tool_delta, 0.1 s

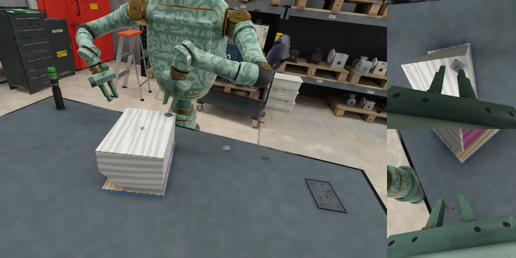R -337 419 939, 43 89 -11, -48 12 -87, 31. L -63 365 806, -23 97 7, 84 24 -48, 27. Base. Camera 574, 5 51 86, 100 -10 0

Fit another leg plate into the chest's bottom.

R534501473505518494494 L498495493512499484500 B500500500
